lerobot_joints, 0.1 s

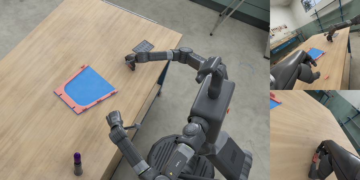R joints 68 35 -61 88 28 -89 76, 624 -246 -4, 0 0 -100, 83 -56 0, 23, tips 16 21 106, 16 74 108, 6 43 75, -10 40 66, -21 39 59. L joints 64 84 -44 111 124 -55 -22, 449 284 192, 2 -39 -92, -70 65 -30, 9, tips 15 -30 124, 15 -64 125, 7 -44 74, -10 -40 66, -21 -39 60. Torso joints 182. Base. Camera 157 1080 1631, 17 -57 -80, -89 -43 12
{"right_j1.pos": 68.5, "right_j2.pos": 35.3, "right_j3.pos": -61.1, "right_j4.pos": 87.8, "right_j5.pos": 28.3, "right_j6.pos": -89.2, "right_j7.pos": 75.8, "right_grip.pos": 24, "right_thumb_x.pos": 16.4, "right_thumb_y.pos": 20.5, "right_thumb_z.pos": 106.4, "right_index_x.pos": 16.4, "right_index_y.pos": 73.6, "right_index_z.pos": 107.6, "right_middle_x.pos": 5.9, "right_middle_y.pos": 43.1, "right_middle_z.pos": 74.7, "right_ring_x.pos": -9.7, "right_ring_y.pos": 40.4, "right_ring_z.pos": 65.9, "right_little_x.pos": -21.5, "right_little_y.pos": 39.3, "right_little_z.pos": 59.3, "left_j1.pos": 64.3, "left_j2.pos": 83.8, "left_j3.pos": -43.9, "left_j4.pos": 110.9, "left_j5.pos": 123.6, "left_j6.pos": -55.0, "left_j7.pos": -22.0, "left_grip.pos": 9, "left_thumb_x.pos": 15.0, "left_thumb_y.pos": -30.0, "left_thumb_z.pos": 124.4, "left_index_x.pos": 15.1, "left_index_y.pos": -64.1, "left_index_z.pos": 125.1, "left_middle_x.pos": 6.6, "left_middle_y.pos": -43.6, "left_middle_z.pos": 74.3, "left_ring_x.pos": -9.7, "left_ring_y.pos": -40.0, "left_ring_z.pos": 65.8, "left_little_x.pos": -21.3, "left_little_y.pos": -39.0, "left_little_z.pos": 59.6, "t1.pos": 182.1, "forward.pos": 0.0, "left.pos": 0.0, "turn_left.pos": 0.0}

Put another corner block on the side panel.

{"right_j1.pos": 68.4, "right_j2.pos": 35.3, "right_j3.pos": -61.1, "right_j4.pos": 87.6, "right_j5.pos": 28.3, "right_j6.pos": -89.0, "right_j7.pos": 75.7, "right_grip.pos": 20, "right_thumb_x.pos": 16.4, "right_thumb_y.pos": 24.7, "right_thumb_z.pos": 105.4, "right_index_x.pos": 16.4, "right_index_y.pos": 69.5, "right_index_z.pos": 106.6, "right_middle_x.pos": 5.9, "right_middle_y.pos": 43.1, "right_middle_z.pos": 72.7, "right_ring_x.pos": -9.7, "right_ring_y.pos": 40.6, "right_ring_z.pos": 65.7, "right_little_x.pos": -21.4, "right_little_y.pos": 39.4, "right_little_z.pos": 59.1, "left_j1.pos": 64.3, "left_j2.pos": 83.9, "left_j3.pos": -43.9, "left_j4.pos": 110.9, "left_j5.pos": 123.6, "left_j6.pos": -55.0, "left_j7.pos": -22.0, "left_grip.pos": 9, "left_thumb_x.pos": 14.9, "left_thumb_y.pos": -30.1, "left_thumb_z.pos": 124.4, "left_index_x.pos": 15.0, "left_index_y.pos": -63.7, "left_index_z.pos": 125.1, "left_middle_x.pos": 6.5, "left_middle_y.pos": -43.1, "left_middle_z.pos": 73.8, "left_ring_x.pos": -9.7, "left_ring_y.pos": -39.9, "left_ring_z.pos": 65.8, "left_little_x.pos": -21.1, "left_little_y.pos": -39.0, "left_little_z.pos": 59.2, "t1.pos": 182.2, "forward.pos": 0.0, "left.pos": -0.2, "turn_left.pos": 0.0}
